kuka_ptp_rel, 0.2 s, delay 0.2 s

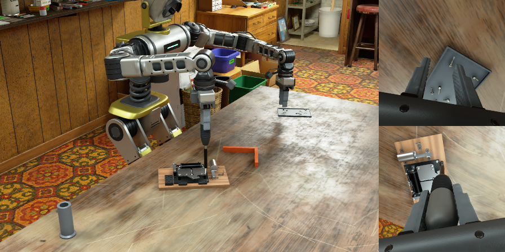R joints 105 58 -97 77 -83 96 -21, 498 -387 230, 2 1 -100, 64 -77 0, 32. L joints 60 60 -64 90 -100 85 -112, 467 340 64, 3 -10 -99, -66 74 -9, 34. Torso joints 362. Base. Camera 1278 -1694 853, -50 78 -38, 84 53 -2

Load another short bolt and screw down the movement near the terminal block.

R: GRIP(0.0)
L: PTP_REL {A1 -0.60, A2 -0.33, A3 -0.71, A4 -1.36, A5 -1.38, A6 -0.85, A7 -1.57}
L: GRIP(34.5)
